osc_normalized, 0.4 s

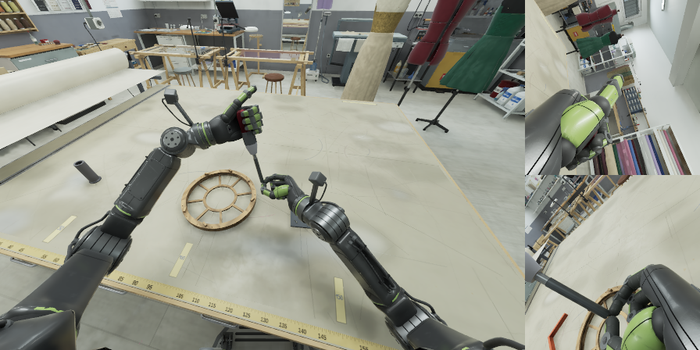R 454 5 972, 29 93 -22, 92 -33 -21, 0, tips 18 39 106, 19 55 107, 7 45 62, -10 43 56, -22 41 51. L 489 -4 1182, -37 -86 35, -89 43 13, 0, tips 65 -96 79, 22 -36 70, 5 -34 69, -11 -34 70, -29 -46 76. Base. Head 0 45. Camera 104 0 1365, 70 0 -71, 0 -100 0

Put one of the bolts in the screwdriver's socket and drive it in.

[0.000, -0.002, 0.001, 0.000, 0.000, 0.000, 0.91, 0.000, -0.018, 0.003, -0.006, 0.027, 0.000, 0.000, 0.000, 0.048, 0.001, -0.011, 0.040, -0.002, -0.013, 0.032, 0.000, 0.000, 0.000, 0.000, 0.000, 0.000, 1.00, 0.000, 0.000, 0.000, 0.000, 0.000, 0.000, 0.000, 0.000, 0.000, 0.000, 0.000, 0.000, 0.000, 0.000, 0.000, 0.000, 0.000, 0.000, 0.000, 0.000]
